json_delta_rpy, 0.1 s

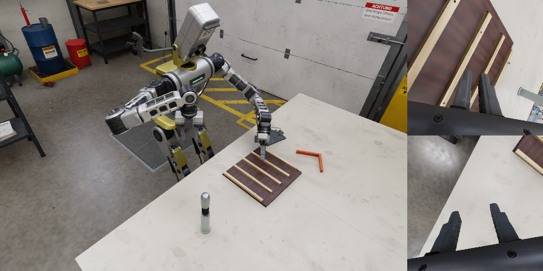R 328 -291 308, 0 0 -100, 76 65 0, 44. L 536 23 86, 40 -55 -73, 19 -73 65, 12. Base. Camera 929 -897 1011, -51 59 -63, 76 65 0

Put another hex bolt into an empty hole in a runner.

{"left": {"position": {"x": -7.4, "y": 20.3, "z": -0.2}, "rotation": {"roll": -2.3, "pitch": 6.0, "yaw": 6.7}}}
